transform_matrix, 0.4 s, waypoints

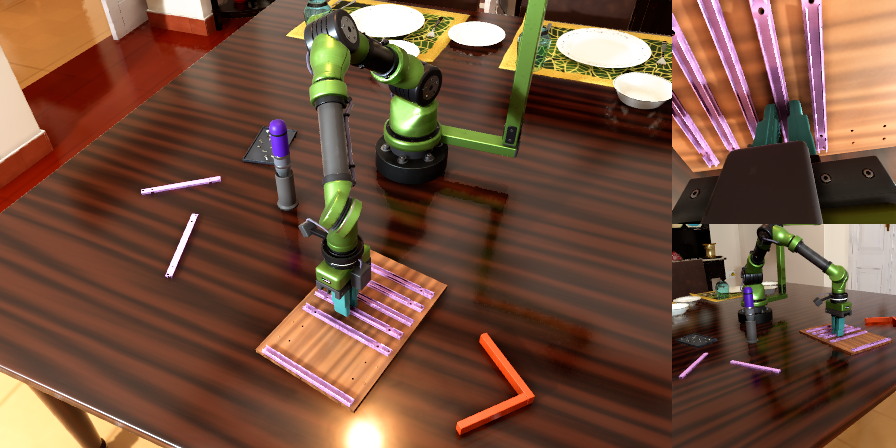R 475 37 24, 0 0 -100, 98 -20 0, 13. Camera 1064 321 819, -66 -33 -68, -41 91 -4
matrix: 0.202 0.979 -0.004 0.475 0.979 -0.202 0.004 0.037 0.003 -0.004 -1.000 0.024; gripper: 0.013

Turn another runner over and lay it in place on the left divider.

matrix: 0.202 0.979 -0.003 0.474 0.979 -0.202 0.004 0.038 0.003 -0.004 -1.000 0.018; gripper: 0.009
